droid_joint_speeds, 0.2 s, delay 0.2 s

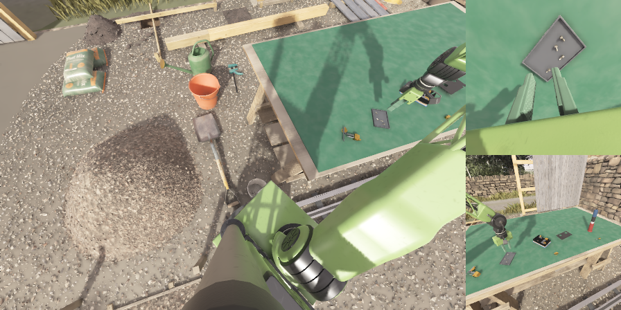R joints -3 47 95 -2 38 -86, 912 46 64, 0 -2 -100, -100 -2 0, 29. Torso joints 578. Base. Camera -21 235 713, 25 26 -93, 72 -69 0

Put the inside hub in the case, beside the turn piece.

[0.00, -0.06, 0.09, 0.04, -0.06, 0.09, 0.66, 0.001, 0.000, 0.000, 0.00]
